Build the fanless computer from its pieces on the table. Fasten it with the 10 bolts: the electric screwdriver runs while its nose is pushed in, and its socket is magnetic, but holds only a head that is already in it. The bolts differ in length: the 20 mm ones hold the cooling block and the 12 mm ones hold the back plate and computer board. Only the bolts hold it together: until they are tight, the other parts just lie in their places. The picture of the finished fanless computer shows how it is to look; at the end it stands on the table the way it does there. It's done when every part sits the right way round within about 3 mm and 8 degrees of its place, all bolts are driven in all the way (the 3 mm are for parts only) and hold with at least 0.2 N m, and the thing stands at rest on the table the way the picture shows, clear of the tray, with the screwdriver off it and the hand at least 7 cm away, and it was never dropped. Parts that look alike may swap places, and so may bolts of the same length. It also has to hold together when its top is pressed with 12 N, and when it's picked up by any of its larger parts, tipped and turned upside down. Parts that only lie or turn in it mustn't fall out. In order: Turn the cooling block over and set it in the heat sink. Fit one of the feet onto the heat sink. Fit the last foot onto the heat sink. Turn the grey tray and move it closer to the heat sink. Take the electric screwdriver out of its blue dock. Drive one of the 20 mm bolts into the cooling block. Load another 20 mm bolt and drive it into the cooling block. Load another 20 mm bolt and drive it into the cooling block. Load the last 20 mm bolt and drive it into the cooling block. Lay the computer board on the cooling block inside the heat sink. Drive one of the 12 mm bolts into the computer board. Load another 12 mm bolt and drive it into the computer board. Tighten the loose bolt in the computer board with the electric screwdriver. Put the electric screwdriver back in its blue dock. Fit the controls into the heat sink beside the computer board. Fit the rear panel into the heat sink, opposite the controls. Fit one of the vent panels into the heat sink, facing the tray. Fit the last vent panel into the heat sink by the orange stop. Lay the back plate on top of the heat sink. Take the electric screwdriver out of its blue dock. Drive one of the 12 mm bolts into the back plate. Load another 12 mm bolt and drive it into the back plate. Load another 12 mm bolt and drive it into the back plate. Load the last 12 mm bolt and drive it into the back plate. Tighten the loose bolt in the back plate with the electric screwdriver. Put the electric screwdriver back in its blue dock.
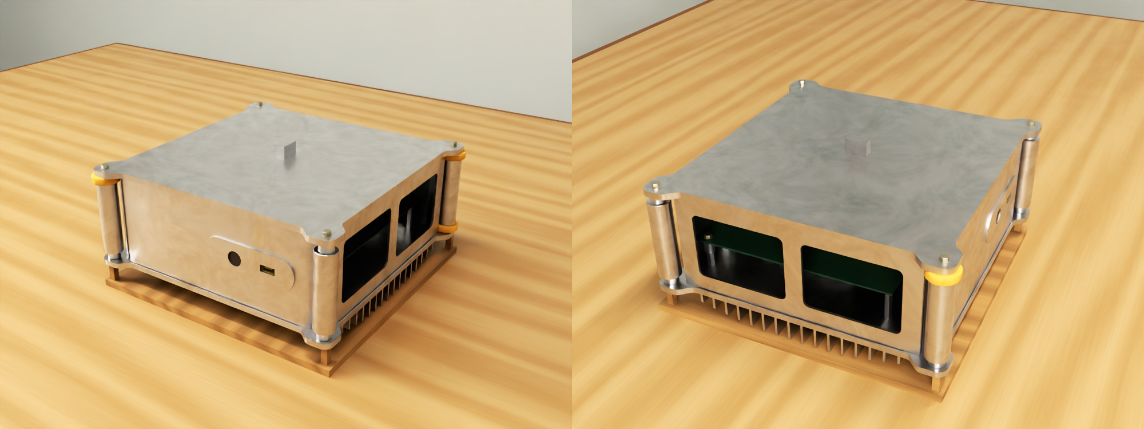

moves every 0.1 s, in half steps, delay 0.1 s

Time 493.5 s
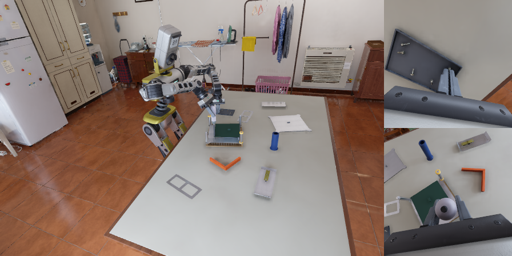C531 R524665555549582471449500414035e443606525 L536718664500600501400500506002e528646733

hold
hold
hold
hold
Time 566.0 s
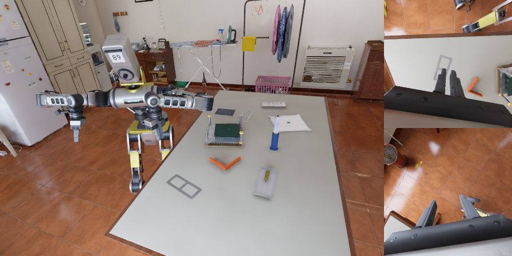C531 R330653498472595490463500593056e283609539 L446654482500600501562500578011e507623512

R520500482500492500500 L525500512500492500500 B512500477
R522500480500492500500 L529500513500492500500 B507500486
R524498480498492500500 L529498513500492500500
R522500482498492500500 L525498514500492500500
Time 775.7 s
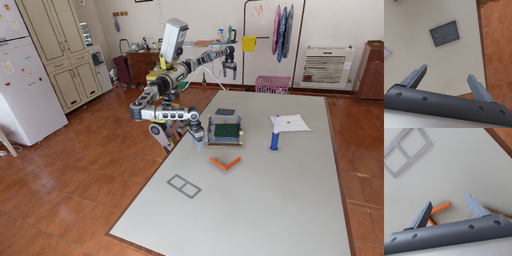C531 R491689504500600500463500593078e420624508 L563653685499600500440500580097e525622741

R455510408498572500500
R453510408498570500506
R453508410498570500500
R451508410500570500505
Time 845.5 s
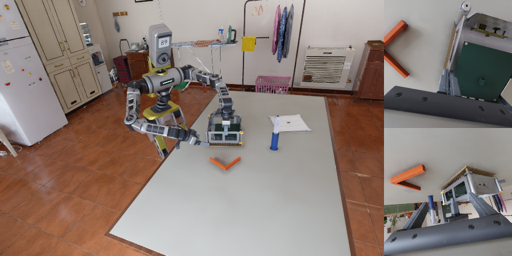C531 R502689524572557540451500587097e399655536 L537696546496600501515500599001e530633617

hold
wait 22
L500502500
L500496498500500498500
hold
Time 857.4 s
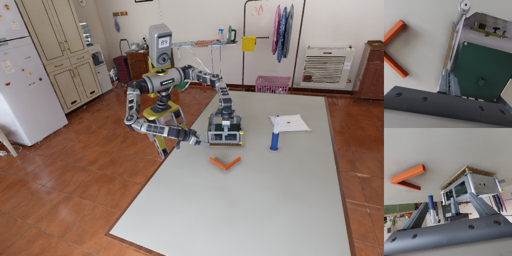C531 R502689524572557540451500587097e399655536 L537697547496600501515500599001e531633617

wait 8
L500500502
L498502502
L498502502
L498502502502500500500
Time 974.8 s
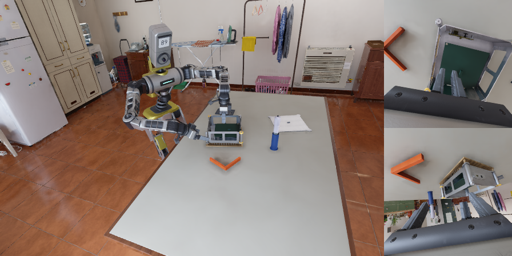C531 R502679524572557540451500587097e399651534 L536680559496600501515500599016e542624630

L500500500
hold
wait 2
B500500499
R494500497500502500500 L496500496500502500500 B500500490
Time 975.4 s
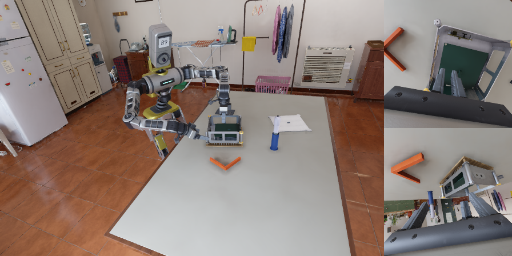C531 R502679524572557540451500587097e399651534 L535680559496600501515500599016e543624630

R477500488500506500500 L484500483500506500500 B499500475
R456500476500510500500 L469500465500510500500 B499500458
R441500471500512500500 L456500456500512500500 B498500445
R441500475500512500500 L454500458500512500500 B498500436
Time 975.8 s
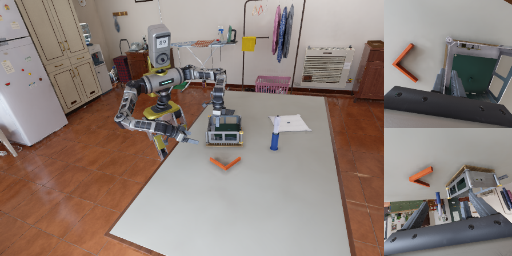C531 R484679515576557529464500593097e386651537 L522680546495600502529500596016e538624619

R452500484500510500500 L461498469500510500500 B498500432
R469498491 L472498482498506500500 B498500433
R488500497 B498500438
R508500503 L506500503 B498500446
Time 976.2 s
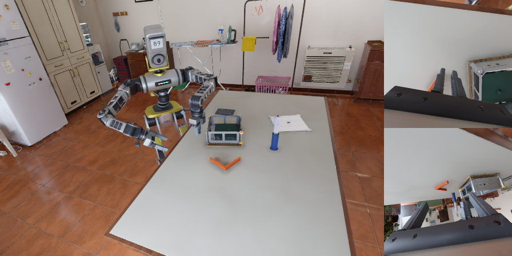C531 R446679506581557509489500599097e354651551 L491680526496600503553500585016e521624594

R526500504502496500500 L523500510500496500500 B499500459
R547500504500490500500 L542500516500490500500 B499500475
R563502504500488500500 L556502523500488500500
R567500506500488500500 L559500527500488500500
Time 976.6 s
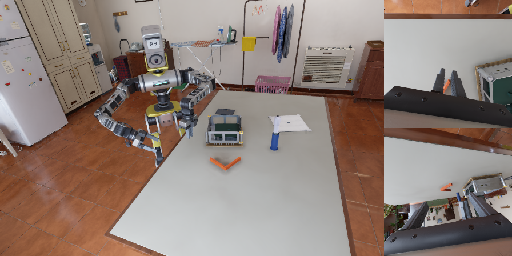C531 R437679506582557504495500600097e346651560 L483680523496600503558500581016e517624585

R553500505500490500500 L546500522500490500500
R528500503500494500500 L525500512500494500500
R510500501 L509500505
hold
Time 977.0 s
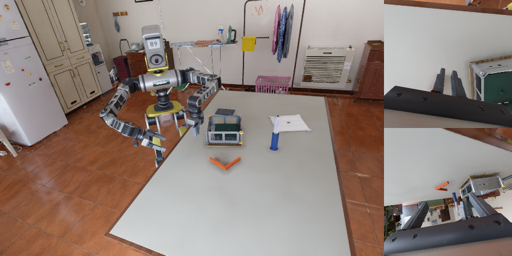C531 R447679507582557510488500599097e356652557 L492680527496600502553500585016e526624590

R502500500 L502500502
hold
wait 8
L502500502500498500500
L517500508500490496500
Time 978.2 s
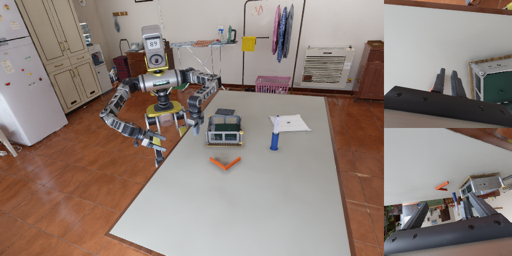C531 R448679507582557509489500599097e356651557 L492680527496600503553500585016e526624590

L538498517499478492505
L561498528499460488500
L580500539499448486500
L591500546497442484500
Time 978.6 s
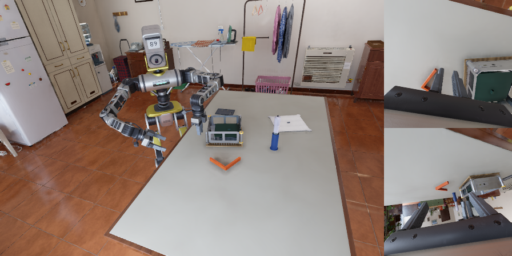C531 R447679507582557509489500599097e356652557 L500680530502600502538498593021e531623594

L595500547494438480500
L597500545492438481500
L598500541490438483500
L598498541488438483500
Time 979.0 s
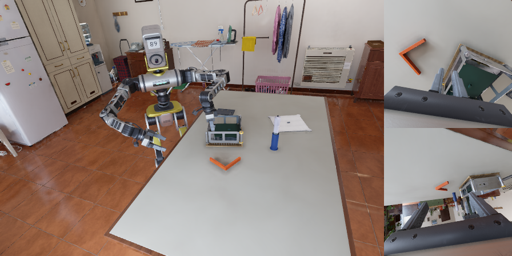C531 R447679507582557509489500599097e356652557 L520680540514599501493500600021e542621605

L594498543486438481504
L594500543484440481500
L596500543482440482503e529498556
L598498543480440482500
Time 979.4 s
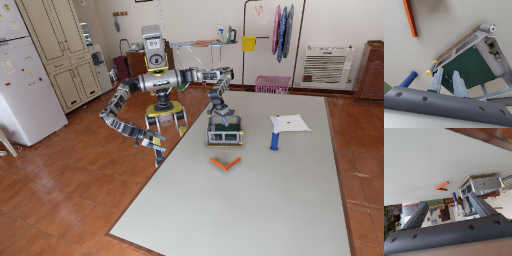C531 R447679507582557509489500599097e356652557 L540680550527596500451514586025e550622617

L598496541478442482500
L596496541476444482500
L594496541474444482500
L594496541472444482500
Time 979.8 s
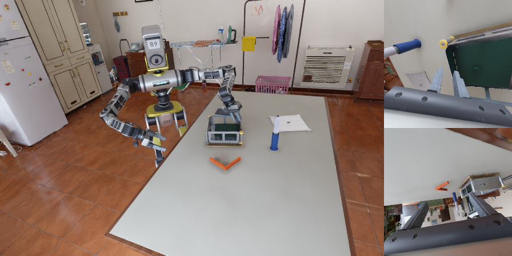C531 R448679507582557509489500599097e356652557 L562679559540592500422534553024e556622629

L596496543470444483503
L597494545468446483500
L597494547466448483500
L595496545464448483500e507506550
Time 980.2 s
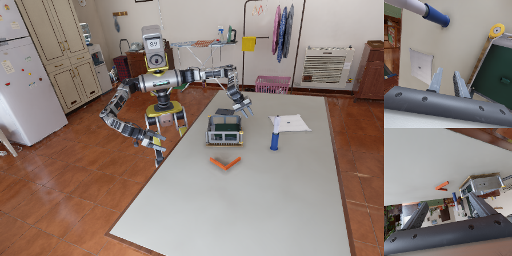C531 R448679507582557509489500599097e356652557 L582678568551586499415551509027e559625640

L593498546462450483500
L592498544460452484500
L594498543460452484504
L594496541458452484500
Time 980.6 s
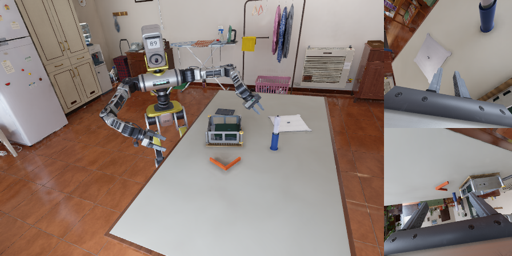C531 R447679507582557509489500599097e356651557 L603678578562578498427557462027e560627650

L594496541456454482500
L594496543454456482500
L595498545454458484500
L597498547452460484500
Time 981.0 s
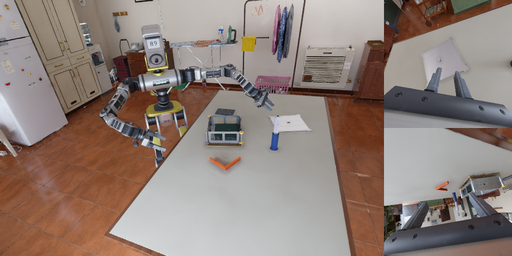C531 R448679507582557509489500599097e356651557 L621677586571570498450548428031e560629656

L597496547450462483503
L590496542452466484500
L580496537457470486500
L559496525465478489500
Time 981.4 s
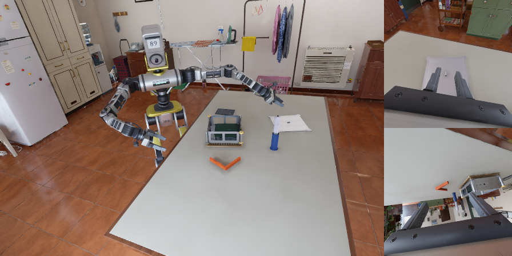C531 R448679507582557509489500599097e356651557 L644676598581559497484518403034e560630657

L538496515477486492500
L518498504489492495500
L506498501496498498500
hold
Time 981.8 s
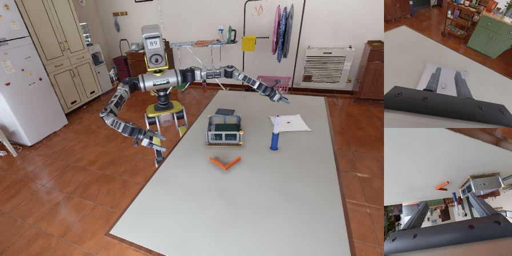C531 R448679507582557509489500599097e356651557 L653676602585553498497500400034e560631655

L500500500
hold
hold
hold
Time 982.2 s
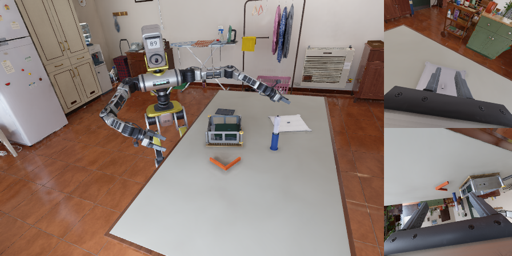C531 R448679507582557509489500599097e356651557 L653676602585553497496500400034e560631656

R500504500 L500502500
R500514500 L500514500e500514500
R500530500e500530500 L500530500e500530500
R500544500e500544500 L500544500e500546500
R500552500e500554500 L500552500e500556500
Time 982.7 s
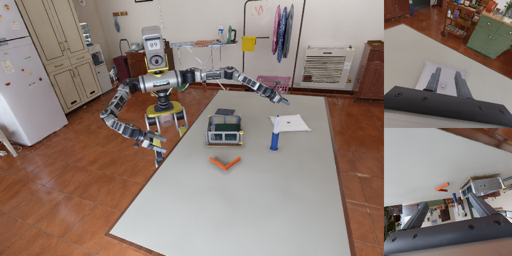C531 R448683507582557509489500599097e356654557 L653679602585553497496500400034e560634655

R500558500e500562500 L500560500e500562500
R500560500e498562498 L500560500e500562500
R500558500e498558496 L500556500e500556500
R500548498e495552494 L500548500e502548500
